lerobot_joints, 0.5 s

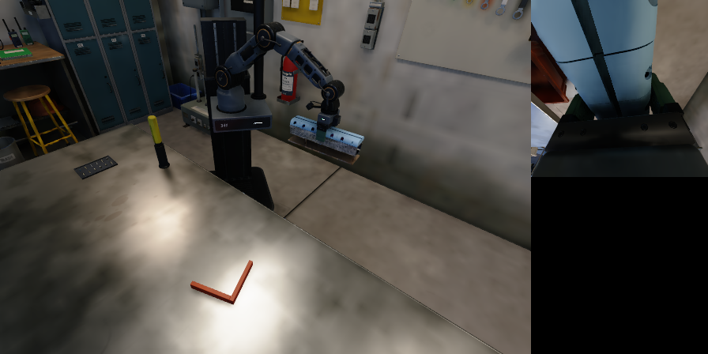R joints -43 43 80 0 57 0, 459 367 907, 0 0 -100, -68 73 -1, 77. Torso joints 480. Base. Camera 1415 -91 1476, -77 16 -62, 19 98 2
{"j1.pos": -42.5, "j2.pos": 42.9, "j3.pos": 80.2, "j4.pos": 0.0, "j5.pos": 57.1, "j6.pos": 0.0, "grip.pos": 82, "t1.pos": 480.0, "forward.pos": 0.0, "left.pos": 0.0, "turn_left.pos": 0.0}

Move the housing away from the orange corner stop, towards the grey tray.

{"j1.pos": -39.2, "j2.pos": 42.1, "j3.pos": 80.8, "j4.pos": 0.4, "j5.pos": 57.2, "j6.pos": -0.9, "grip.pos": 69, "t1.pos": 480.4, "forward.pos": 18.9, "left.pos": -1.2, "turn_left.pos": -8.2}
